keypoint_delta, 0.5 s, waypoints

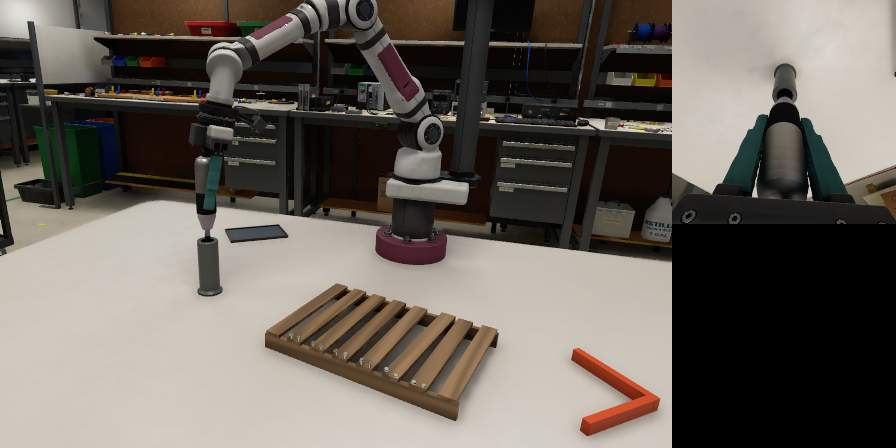R -232 243 870, -16 98 -10, 50 0 -86, 36. Camera 428, 1 31 95, 100 -3 0

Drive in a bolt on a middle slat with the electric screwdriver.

R506423493503500492495501510
